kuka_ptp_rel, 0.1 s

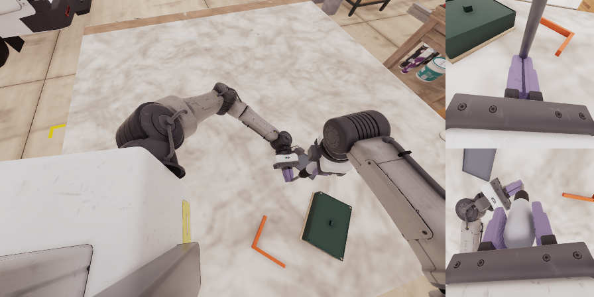R joints 104 -9 -101 83 93 -83 -73, 467 164 1047, 20 -7 -98, -28 -96 1, 34. L joints 39 49 -69 86 -27 55 -110, 466 174 834, -3 -99 -14, -100 3 0, 1. Torso joints 334. Base. Camera 167 60 1461, 5 42 -91, 99 -12 0

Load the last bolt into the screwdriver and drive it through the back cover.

R: PTP_REL {A1 -0.38, A2 0.71, A3 0.44, A4 0.91, A5 -0.79, A6 0.82, A7 -5.24}
R: GRIP(13.5)
L: GRIP(2.9)
